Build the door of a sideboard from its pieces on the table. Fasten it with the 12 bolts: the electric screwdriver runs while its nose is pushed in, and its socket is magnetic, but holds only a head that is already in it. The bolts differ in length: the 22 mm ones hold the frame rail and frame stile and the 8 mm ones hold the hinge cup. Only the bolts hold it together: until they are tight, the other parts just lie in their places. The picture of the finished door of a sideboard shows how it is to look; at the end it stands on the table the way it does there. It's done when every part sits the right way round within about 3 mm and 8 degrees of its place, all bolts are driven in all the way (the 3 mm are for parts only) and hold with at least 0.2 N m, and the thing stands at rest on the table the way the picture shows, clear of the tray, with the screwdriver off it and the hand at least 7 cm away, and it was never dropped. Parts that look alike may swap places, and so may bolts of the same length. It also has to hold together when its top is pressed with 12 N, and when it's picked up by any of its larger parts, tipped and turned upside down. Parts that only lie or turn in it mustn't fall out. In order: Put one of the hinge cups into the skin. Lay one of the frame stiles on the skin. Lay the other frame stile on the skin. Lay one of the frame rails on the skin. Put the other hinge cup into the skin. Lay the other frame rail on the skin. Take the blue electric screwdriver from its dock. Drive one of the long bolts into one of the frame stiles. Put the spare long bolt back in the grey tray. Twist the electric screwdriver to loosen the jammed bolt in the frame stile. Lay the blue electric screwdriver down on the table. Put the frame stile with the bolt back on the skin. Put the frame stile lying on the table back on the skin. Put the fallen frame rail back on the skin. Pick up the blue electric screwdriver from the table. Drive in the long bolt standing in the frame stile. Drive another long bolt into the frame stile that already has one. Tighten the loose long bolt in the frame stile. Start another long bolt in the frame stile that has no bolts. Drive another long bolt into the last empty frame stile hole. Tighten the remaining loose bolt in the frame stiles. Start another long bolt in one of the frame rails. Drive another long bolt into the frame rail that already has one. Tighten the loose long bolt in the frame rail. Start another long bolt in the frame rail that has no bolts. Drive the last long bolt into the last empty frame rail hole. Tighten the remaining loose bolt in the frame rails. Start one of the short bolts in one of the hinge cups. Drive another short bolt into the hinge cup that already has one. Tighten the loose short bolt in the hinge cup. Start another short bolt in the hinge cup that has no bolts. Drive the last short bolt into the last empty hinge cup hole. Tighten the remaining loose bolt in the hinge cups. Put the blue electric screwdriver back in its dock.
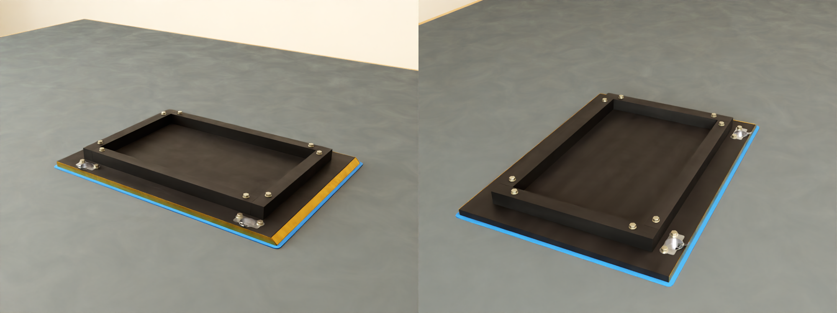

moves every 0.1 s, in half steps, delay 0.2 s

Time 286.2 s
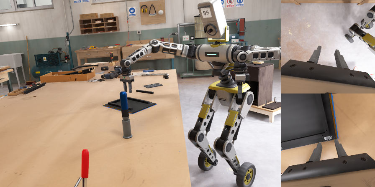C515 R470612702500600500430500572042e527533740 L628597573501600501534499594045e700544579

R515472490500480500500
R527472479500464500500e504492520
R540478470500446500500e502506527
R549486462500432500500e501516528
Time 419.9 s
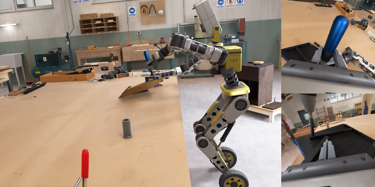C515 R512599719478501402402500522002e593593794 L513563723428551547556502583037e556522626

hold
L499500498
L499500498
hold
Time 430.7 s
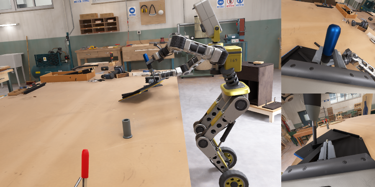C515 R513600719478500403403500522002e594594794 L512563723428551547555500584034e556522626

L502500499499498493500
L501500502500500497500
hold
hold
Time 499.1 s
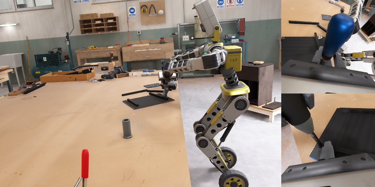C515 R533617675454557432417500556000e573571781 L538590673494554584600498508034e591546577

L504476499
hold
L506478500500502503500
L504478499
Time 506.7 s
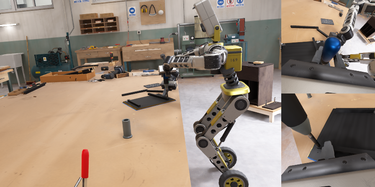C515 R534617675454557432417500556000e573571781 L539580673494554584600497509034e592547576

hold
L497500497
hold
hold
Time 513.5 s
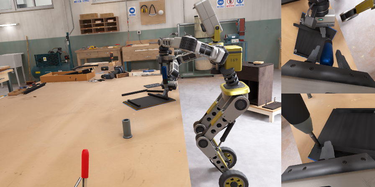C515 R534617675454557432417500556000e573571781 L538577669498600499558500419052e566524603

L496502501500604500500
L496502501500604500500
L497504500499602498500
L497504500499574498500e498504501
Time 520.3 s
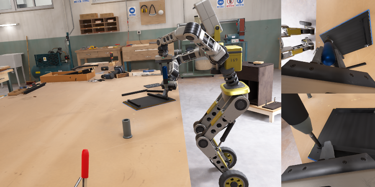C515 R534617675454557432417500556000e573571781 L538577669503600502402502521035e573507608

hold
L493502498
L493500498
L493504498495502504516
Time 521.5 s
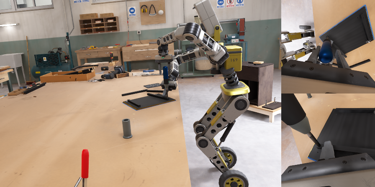C515 R534617675454557432417500556000e573571781 L538577669502600500409501540050e572508608

L497502500499608498500
L497504500499608498500e492516497
L496504498502608499500
L497502497502608499500
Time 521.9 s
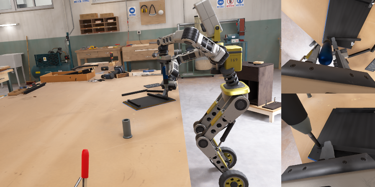C515 R534617675454557432417500556000e573571781 L538577669502600499464502593050e570513606

L497502500500608500500
L497504500500608500500e493512498
L496504501500608500500
L496502498500606500500
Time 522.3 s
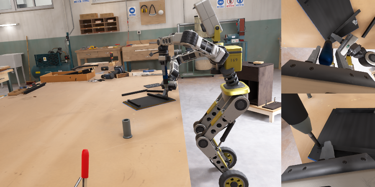C515 R534617675454557432417500556000e573571781 L538577669501600498541501591050e568518605

L497504500500606500500
L497504500500608500500e497514497
L497502500499608498500
L496502498499608498500
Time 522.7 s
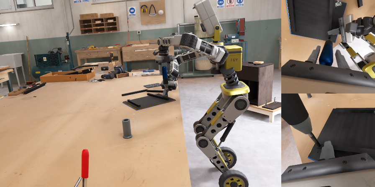C515 R534617675454557432417500556000e573571781 L538577669499600498594501535050e567521604

L494504500502608499500
L497504500502608499500e496512495
L497502500500608500500
R504546507 L497502500500608500500
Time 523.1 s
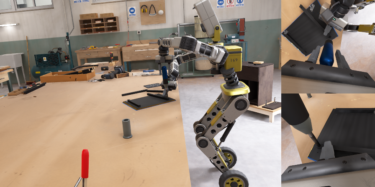C515 R534617675454557432417500556000e573571781 L538577669499600499591501458050e566525603

L497504500499608498500
L496504501500608500500e499510498
L496504501500608500500
L497502500500608500500
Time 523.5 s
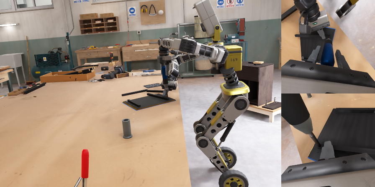C515 R534617675454557432417500556000e573571781 L538577669499600500534500406050e565527602

R502544509 L496502498499608498500
L496502498499588498500
L497502500500546500500
hold
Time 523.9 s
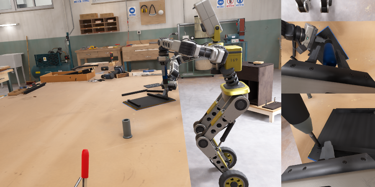C515 R534617675454557432417500556000e573571781 L538577669499600501456501410050e564530602

hold
hold
hold
hold
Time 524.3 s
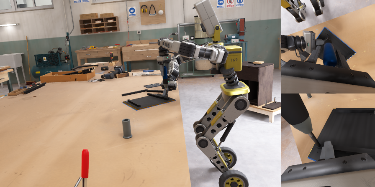C515 R534617675454557432417500556000e573571781 L538577669499600501439501421050e564531602

R502544506 L497502500500500500460
L497502500500500500460
L496502498502500499460
L496504498500500500464
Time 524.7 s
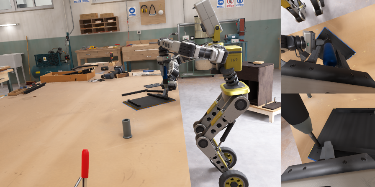C515 R534617675454557432417500556000e573571781 L538577669499600501439500421050e564531602

L496504498498490501500e501490502
L493502498497452503500
L493500498494414502500
L493500498494396502500
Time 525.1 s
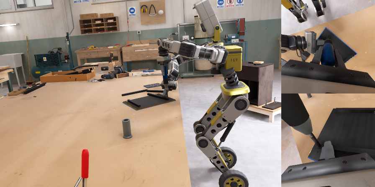C515 R534617675454557432417500556000e573571781 L538577669501600503441503419034e564531602

L495500497495392504500e505482503
L495500497497392503500
L496500498497392503500
L496500501495392504500e504478507
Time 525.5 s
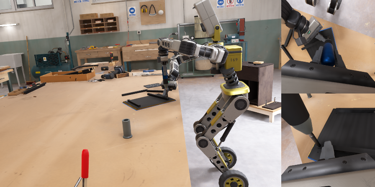C515 R534617675454557432417500556000e573571781 L538577669501600502507502400034e565529602

L494500502495392504500
L493500501498392504500
L492502499497392505500e504480505
L492500499497392505500
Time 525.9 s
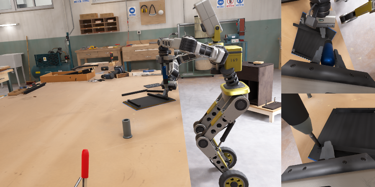C515 R534617675454557432417500556000e573571781 L538577669501600500569499428034e566525603

L492498499495392507500
L492502499495392507500e507478508
L490498498495392507500
L490498498494392505500
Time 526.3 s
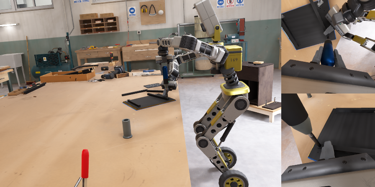C515 R534617675454557432417500556000e573571781 L539577669503600500600497508034e566523604

L493498498492392507500
L493498498491392505500e508472512
L495498497491392505500
L496498498490394504500
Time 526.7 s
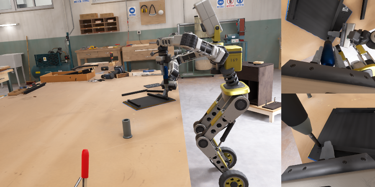C515 R534617675454557432417500556000e573571781 L538577669504600502564496577034e567520604

L496498498491392502500e506472516
L496498498490392501500
L496498501490392501500
L496498501492392499500e509470519
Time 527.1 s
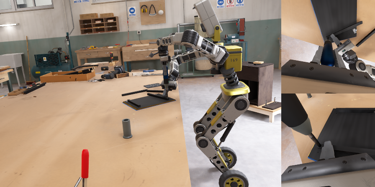C515 R534617675454557432417500556000e573571781 L538577669503600503490497599034e570516604

L496498501493392501500
L497498503493394501500
L495498504493404501500
L495498504493440501500
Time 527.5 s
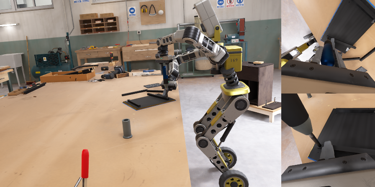C515 R534617675454557432417500556000e573571781 L538577669503600503422500563035e572511606

L494498502
hold
hold
hold
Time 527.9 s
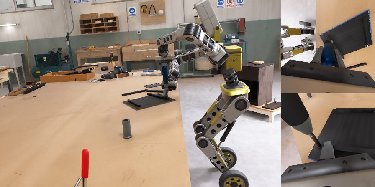C515 R534617675454557432417500556000e573571781 L538577669503600502402502521035e573509607

hold
hold
hold
hold
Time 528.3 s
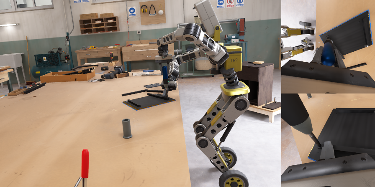C515 R534617675454557432417500556000e573572781 L538577669503600502402502521034e572509608

hold
hold
hold
hold
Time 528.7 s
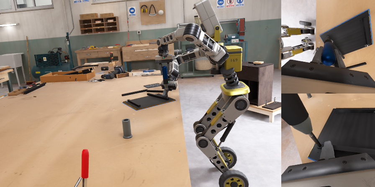C515 R534617675454557432417500556000e573571781 L538577669503600502402502521034e573509607

hold
hold
hold
hold
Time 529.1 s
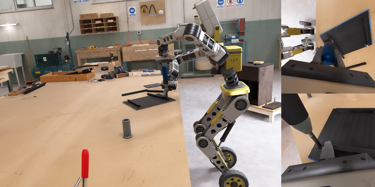C515 R534617675454557432417500556000e573571781 L539577669502600502402502521035e573509607

L495502497497500503516
L494502500
R502546509
hold
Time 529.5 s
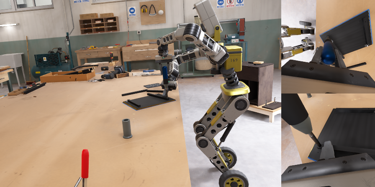C515 R534617675454557432417500556000e573571781 L538577669503600502402502521051e573509607

L496504498500524500500
L497504497500566500500e495510494
L499504498500598500500
L497504500500608500500
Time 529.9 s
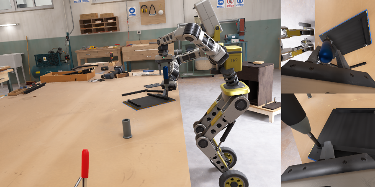C515 R534617675454557432417500556000e573572781 L538577669501600501404501527051e572509608

L496504498499608498500
L496502498499608498500e492518497
L496502498502608499500
L496502498502608499500
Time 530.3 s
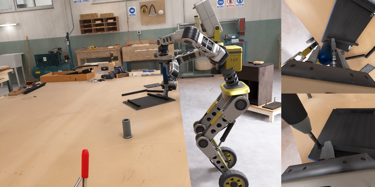C515 R534617675454557432417500556000e573572781 L538577669502600499448501585051e570513606

L497504497500606500500e493514495
L497504500500606500500
R501544507 L497502500500608500500
L494504500500608500500
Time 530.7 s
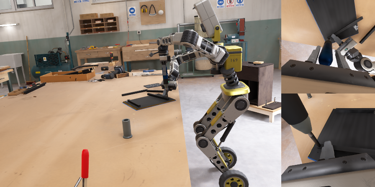C515 R534617675454557432417500556000e573572781 L538577669501600499524501597051e568517605

L494504500500608500500e493514498
L496504501499608498500
L497502500500608500500
L497502500500608500500
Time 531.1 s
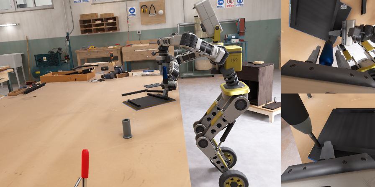C515 R534617675454557432417500556000e573571781 L538577669500600498580501559051e567520604

L496502498500608500500e499512496
L497502500499608498500
L497502500499608498500
L497504500499608498500
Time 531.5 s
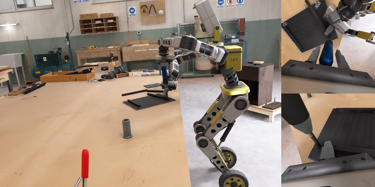C515 R534617675454557432417500556000e573571781 L538577669499600499597501474051e566523603

L497504500502608499500e499512496
L497504500502608499500
L497502500500608500500
L497502500499608498500
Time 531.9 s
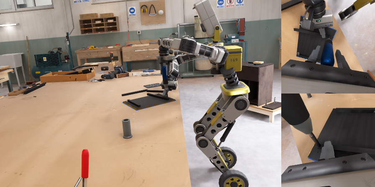C515 R534617675454557432417500556000e573571781 L538577669499600500550500413051e565527603

L497502500499608498500e496508501
L497504500500608500500
L497504500500584500500
L497504500500542500500
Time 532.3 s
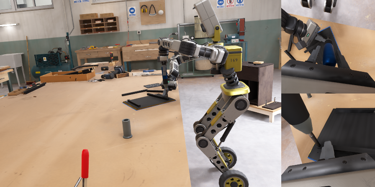C515 R534617675454557432417500556000e573571781 L538577669500600501473500404051e564530602

hold
hold
hold
hold
